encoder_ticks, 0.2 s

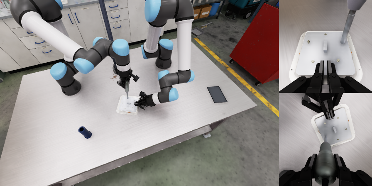R joints 41 4 108 109 90 1, 337 -1 196, -3 -3 -100, 64 -77 1, 34. L joints 8 24 124 122 39 57, 412 44 38, -39 -73 -57, -88 48 -1, 6. Camera 871 -69 829, -56 16 -81, 33 94 -4
2514,2097,3272,3289,3071,2061,34,2144,2323,3460,3436,2497,2697,6

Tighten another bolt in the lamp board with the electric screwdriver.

2513,2097,3282,3303,3069,2061,20,2146,2328,3463,3448,2501,2703,8
